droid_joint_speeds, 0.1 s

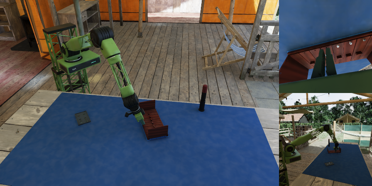R joints 4 63 84 38 30 -97, 1022 11 31, 16 30 -94, -87 49 0, 6. Torso joints 727. Base. Camera 1900 -779 1097, -63 54 -56, 67 74 -3

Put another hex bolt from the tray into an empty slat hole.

[0.00, 0.04, 0.03, 0.07, -0.05, -0.08, 1.00, 0.001, 0.000, 0.000, 0.00]
